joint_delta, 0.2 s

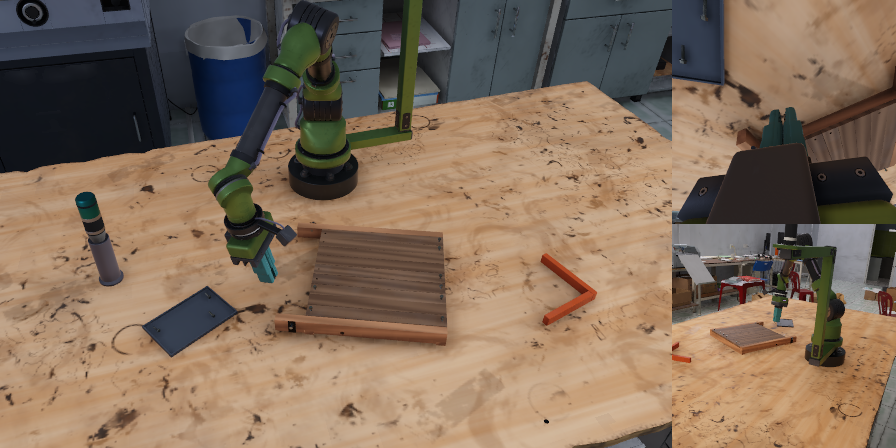R joints 17 34 -26 101 9 69 51, 344 -212 61, 0 21 -98, -79 59 13, 6. Camera 1163 -335 857, -74 23 -64, 30 95 0

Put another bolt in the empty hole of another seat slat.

R571469568551585501356494
